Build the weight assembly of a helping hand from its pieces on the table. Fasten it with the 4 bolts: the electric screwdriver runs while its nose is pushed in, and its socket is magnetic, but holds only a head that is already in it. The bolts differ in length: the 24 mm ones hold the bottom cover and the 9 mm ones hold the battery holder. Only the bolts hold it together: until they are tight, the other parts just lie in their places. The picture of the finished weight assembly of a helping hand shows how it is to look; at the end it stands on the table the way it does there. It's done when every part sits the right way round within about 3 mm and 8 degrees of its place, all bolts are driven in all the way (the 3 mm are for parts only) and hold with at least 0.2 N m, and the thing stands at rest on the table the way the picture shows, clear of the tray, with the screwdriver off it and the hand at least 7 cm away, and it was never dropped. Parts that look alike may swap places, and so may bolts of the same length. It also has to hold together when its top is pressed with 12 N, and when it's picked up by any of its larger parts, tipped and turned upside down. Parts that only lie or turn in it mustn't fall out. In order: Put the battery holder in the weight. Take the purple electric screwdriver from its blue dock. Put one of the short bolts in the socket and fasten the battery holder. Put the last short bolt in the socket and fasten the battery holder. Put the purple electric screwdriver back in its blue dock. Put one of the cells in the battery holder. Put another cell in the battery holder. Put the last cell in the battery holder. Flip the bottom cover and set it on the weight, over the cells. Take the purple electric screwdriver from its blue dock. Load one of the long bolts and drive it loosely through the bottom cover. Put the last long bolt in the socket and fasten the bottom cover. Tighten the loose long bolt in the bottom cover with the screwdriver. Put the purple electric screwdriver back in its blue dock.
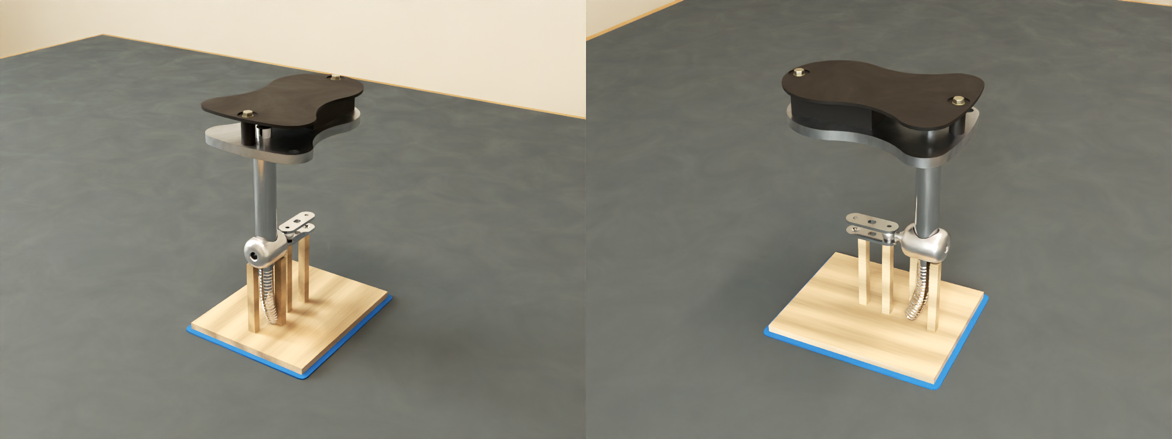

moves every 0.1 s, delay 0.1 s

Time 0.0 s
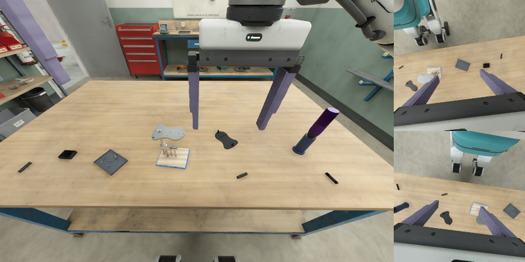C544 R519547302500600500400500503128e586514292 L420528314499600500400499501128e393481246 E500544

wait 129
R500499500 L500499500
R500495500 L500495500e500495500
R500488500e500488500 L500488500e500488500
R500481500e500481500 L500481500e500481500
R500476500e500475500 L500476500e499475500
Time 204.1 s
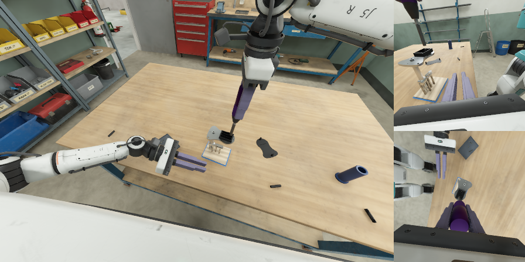C552 R537573326500600500519500598037e596516281 L509624302591536482484492402012e388572276 E510551

L455509529496494529500
L454508529497493530500
L454508529498492530500
L454507528499492530500
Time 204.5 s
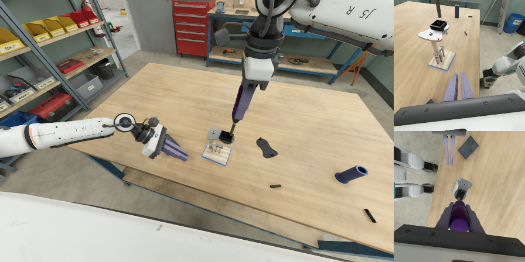C552 R537573326500600500519500598037e596516281 L490627315569571487499483401010e384555283 E510551

L453506528499491529500
L453505529500490529500
L454505527501491528500
L461503523502492524500
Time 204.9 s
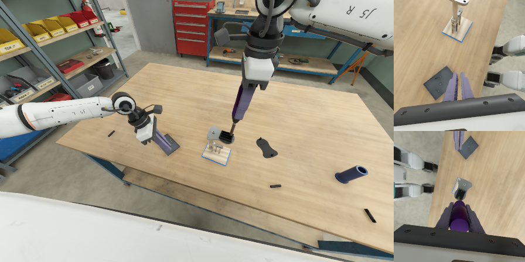C552 R537573326500600500519500598037e596516281 L469630328534594494520487403010e387548289 E510551

L468502518502493520500
L477502513501496514500
L486501508500497509500e508495508
L494500504500499505500
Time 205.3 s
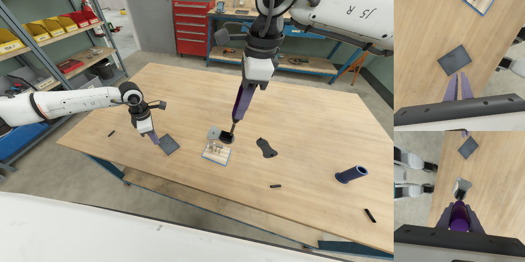C552 R537573326500600500519500598037e596516281 L454630337505600499532497405010e392546294 E510551

hold
L500500499
hold
hold
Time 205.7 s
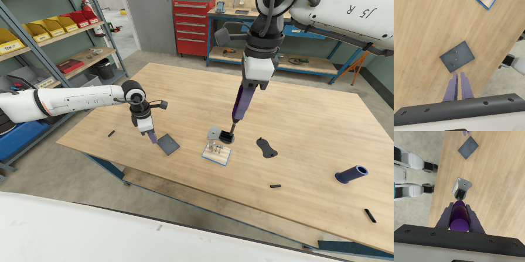C552 R537573326500600500519500598037e596516281 L452630338501600499533499406010e393545296 E510551

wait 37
L501501501501500500504
L504505502500502500500
L509509504500505500500
L515514507500509500500
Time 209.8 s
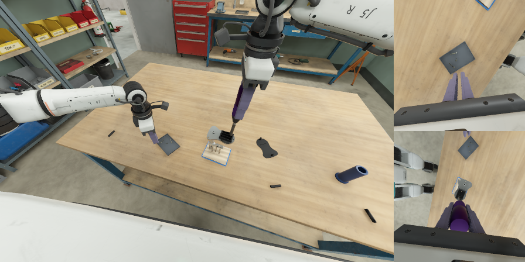C552 R537573326500600500519500598037e596516281 L454632339501600499531499405010e394545296 E510551

L518519508500511500500
L518521508500511500497
L515519507501510500500
L510515505501507500500
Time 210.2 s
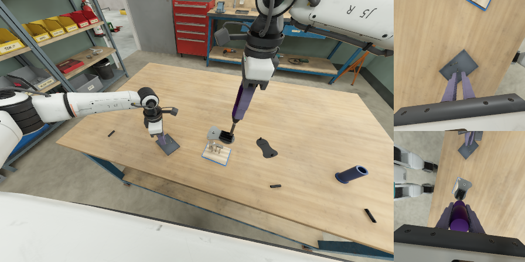C552 R537573326500600500519500598037e596516281 L461640342500600499515498401014e402549301 E510551

L505510503
L502507501
L500505500
L500503500500501500500
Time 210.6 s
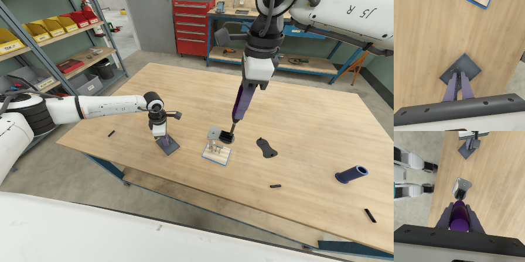C552 R537573326500600500519500598037e596516281 L463644343500600499511499401011e406552302 E510551

L500502500
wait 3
L500501500500499500497
hold
hold
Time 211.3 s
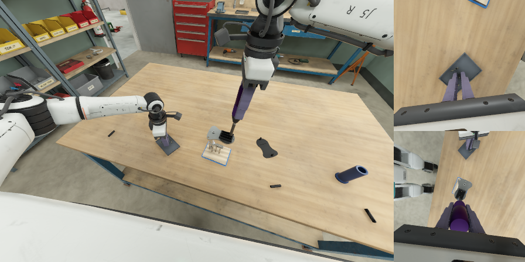C552 R537573326500600500519500598037e596516281 L463645344500600499511499401011e406552302 E510551

L500501500500500500497
hold
L500501500500500500497
hold
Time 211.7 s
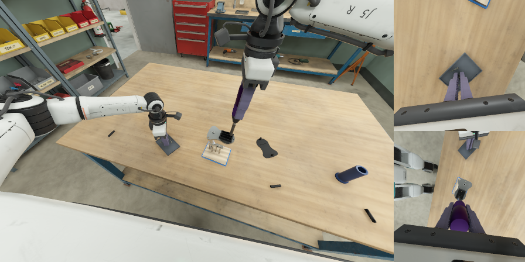C552 R537573326500600500519500598037e596516281 L463645344500600499511499401007e406552302 E510551

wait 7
L499499499
L499497499
L498494499
L497492497
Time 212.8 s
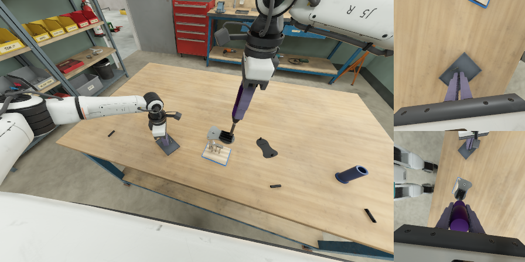C552 R537573326500600500519500598037e596516281 L463644343500600499511499401006e405552302 E510551

L496495496
L496500496
L498505497
L499507498
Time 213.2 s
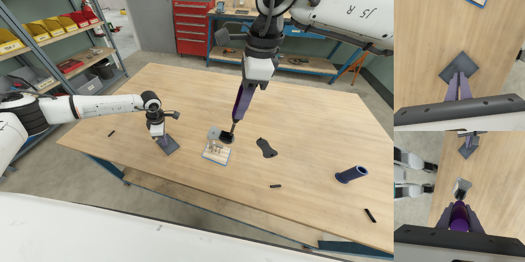C552 R537573326500600500519500598037e596516281 L461642342500600499511499401006e403551301 E510551

L500505499
L500503500
hold
hold
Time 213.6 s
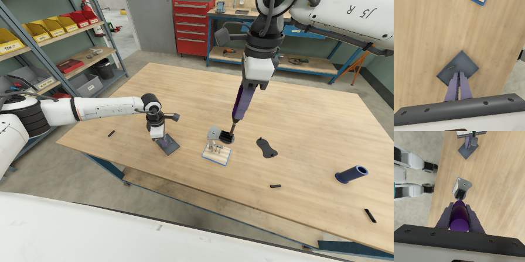C552 R537573326500600500519500598037e596516281 L461645342500600499511499401006e403552301 E510551

hold
hold
hold
hold
L500500500500500500505
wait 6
L500499500
L500497500
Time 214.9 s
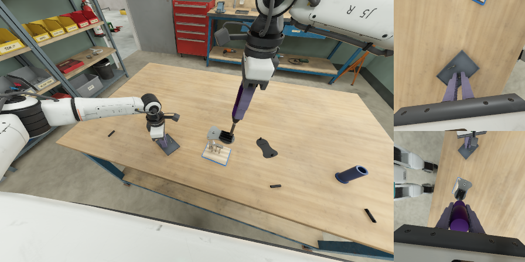C552 R537573326500600500519500598037e596516281 L461645342500600499511499401011e403552301 E510551

L500495500
L500493500
L500493500
L500495500
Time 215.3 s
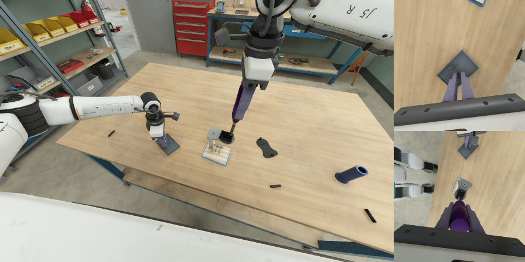C552 R537573326500600500519500598037e596516281 L461643342500600499511499401011e403551301 E510551

L500497500
hold
hold
hold
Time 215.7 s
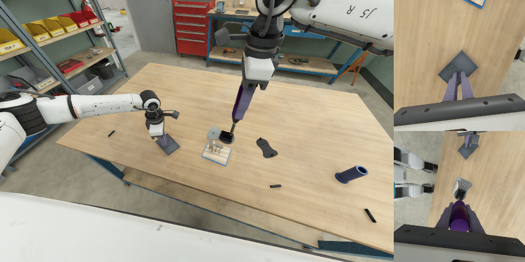C552 R537573326500600500519500598037e596516281 L461641342500600499511499401011e403551301 E510551

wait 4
L500500500500499500503
L500500500500496500500
L501500499500491500500
L501500500500484500495
L502499500500478500500
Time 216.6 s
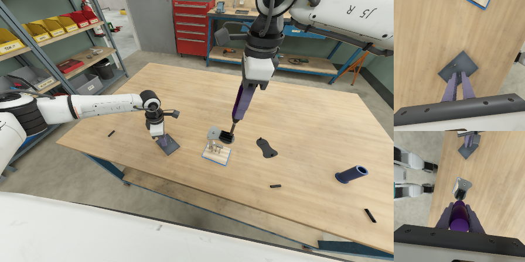C552 R537573326500600500519500598037e596516281 L461641342500600499518499402014e403551301 E510551

L502499500500472500500
L502499500500467500505
L502499500501465500500
L503499500501465500500e501499501
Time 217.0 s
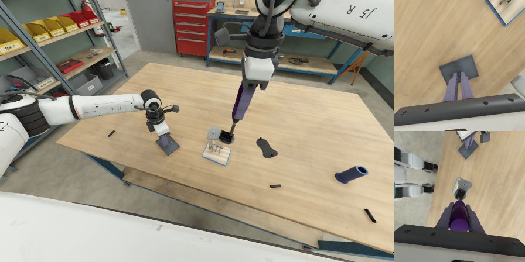C552 R537573326500600500519500598037e596516281 L462641341501600499556499417009e403552301 E510551

L502500500500465500500
L503499501500465500500
L503499500500465500500
L502499500500466500500
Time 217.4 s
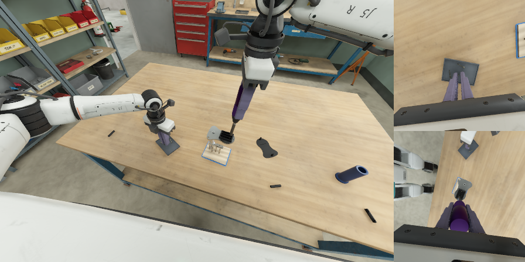C552 R537573326500600500519500598037e596516281 L464641341501600500591499458009e404552301 E510551

L502499500500465500500
L502499500500465500500
L502499500500465500500
L503499501500465500500
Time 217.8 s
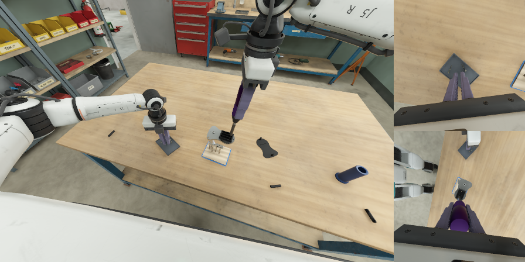C552 R537573326500600500519500598037e596515281 L465640341501600500599499510009e404554301 E510551

L502500500500465500500
L502500500500465500500e501500501
L502499500500465500500
L503498501500465500500
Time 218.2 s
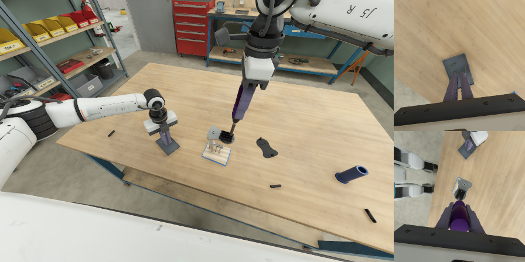C552 R537572326500600500519500598037e596515281 L466640342501600501580499560009e405555301 E510551

L503499500500465500500
L502499500500465500500
L502499500500466500500
L502499500500468500500
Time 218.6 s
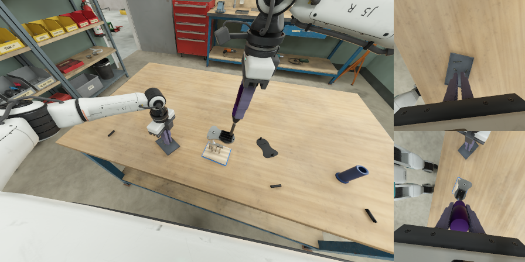C552 R537572326500600500519500598037e596515281 L467639342501600501538499592009e406556301 E510551

L502500500500473500500
L502500500500479500500
L501499500500486500500
L500499500500491500500
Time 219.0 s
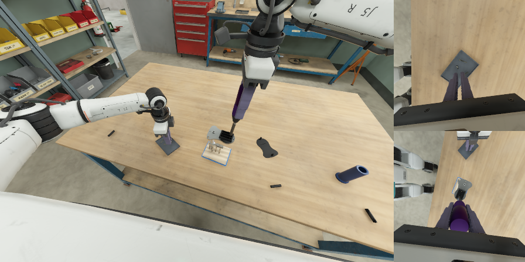C552 R537572326500600500519500598037e596515281 L468639342500600501497499600009e406557301 E510551

hold
hold
hold
hold
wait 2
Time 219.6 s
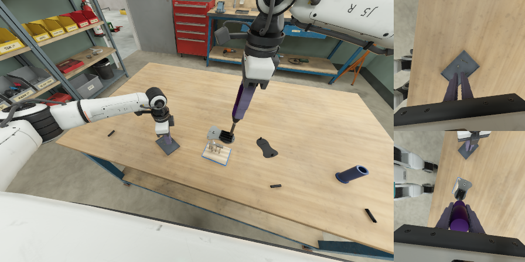C552 R537572326500600500519500598037e596515281 L468639342500600501489499599009e406557301 E510551

hold
hold
hold
hold
hold
L500500500
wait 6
L499501500
L497503499
L494505499500499500500
L493507499
L494508499
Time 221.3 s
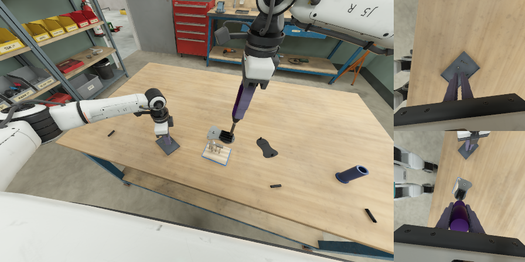C552 R537572326500600500519500598037e596515281 L467640342500600501489499599009e405558300 E510551

L496507499
L497506500
L499505500
L500504499
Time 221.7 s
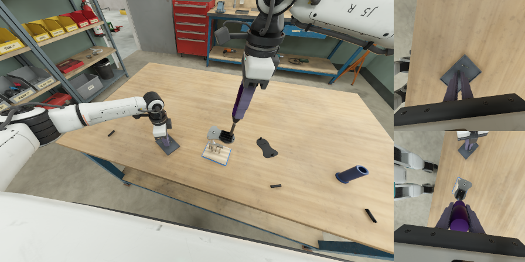C552 R537572326500600500519500598037e596515281 L465643342500600501489499599009e405559299 E510551

L501503499
hold
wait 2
L500501500500500500491
hold
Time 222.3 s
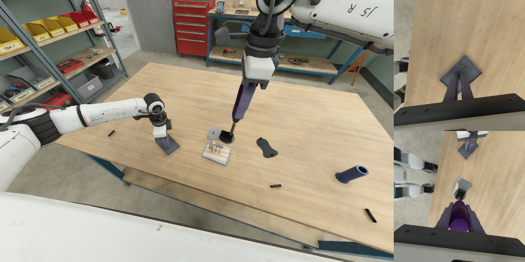C552 R537572326500600500519500598037e596515281 L465644342500600501489499599009e405559299 E510551

hold
hold
hold
hold
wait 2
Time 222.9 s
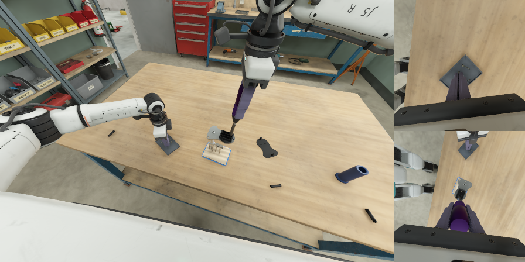C552 R537572326500600500519500598037e596515281 L465644342500600501489499599002e405559299 E510551

hold
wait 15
R499497498 L500500500
R497495494 L501498500
R493492487 L502496500500501499500
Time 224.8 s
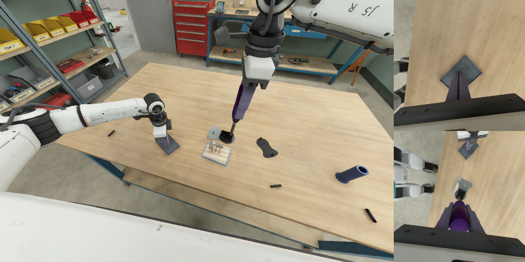C552 R536572325500600500519500598037e596515280 L465644342500600501489499599002e405559299 E510551

R489489479 L503492498500505498500
R484489470 L505490495500511496500
R480494464 L508488493500517493500
R479504462e498494500 L512488491501522490500
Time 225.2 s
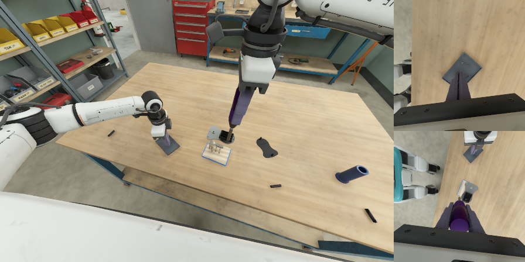C552 R531568315500600500519500598037e596513280 L467641340505600501501499600002e403558299 E510551

R479516464 L516488488501527488500
R482524468 L518490486502530487500
R487528475 L518491486504531486500
R491524483 L519491486506531485500
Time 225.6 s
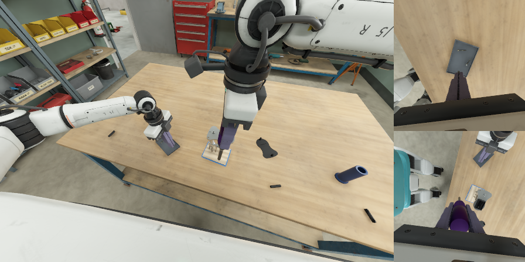C552 R522577300500600500519500598037e595513281 L474636335522597498541492591002e398557296 E510551

R495516490 L519492485508531484500
R498509494 L519493484509531484500
L519492484511530485500
R500500500 L519493485512529484500
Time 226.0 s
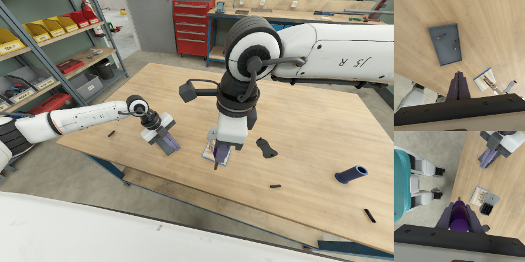C552 R520584296500600500519500598037e594517282 L482633328543590494573469560002e393559291 E510551

L519494484513528484500e492503491
L519494485515527484500
L520494485517526483500
L519495485518525483500
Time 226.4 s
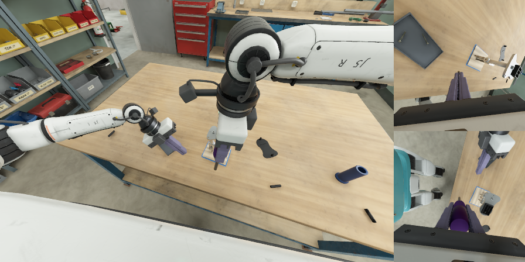C552 R520584296500600500519500598037e594517282 L491630321560579491579442517002e390560287 E510551

L518495485519524483500
L517495485521523483500
L517496485522522483500
L518496485523521482500
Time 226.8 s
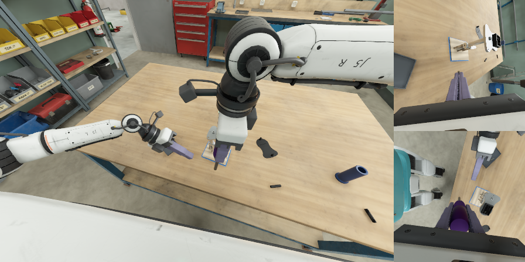C552 R520584296500600500519500598037e594517282 L498628314575565488560425471002e388565282 E510551

L519496485524520482500
L518496485525518482500
L518495485526516482500
L518495484526515482500
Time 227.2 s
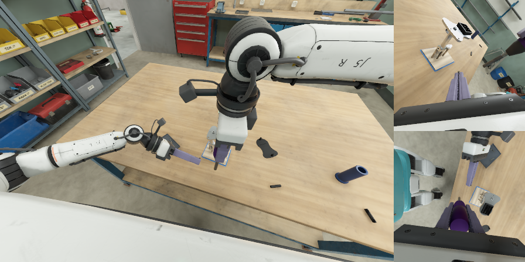C552 R520584296500600500519500598037e594517282 L506626308587547485525432431002e388573277 E510551

L518495484527513482500
L518494484528511481500
L517494485528510482500
L515495486526508483500
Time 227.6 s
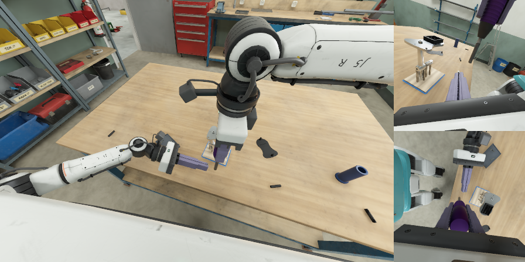C552 R520584296500600500519500598037e594517282 L514624301594528483494463407002e392584269 E510551

L512495488523506486500
L509495490518504489500
L507497493512503493500
L504499496507502496500
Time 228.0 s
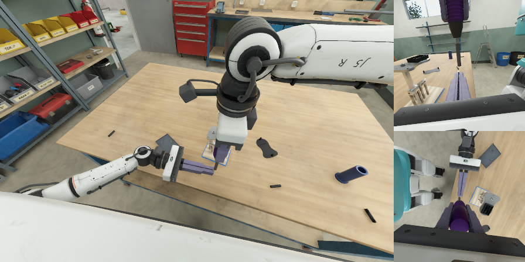C552 R520584296500600500519500598037e594517282 L519622296597515482482496402002e397592261 E510551

L502499499
hold
hold
hold
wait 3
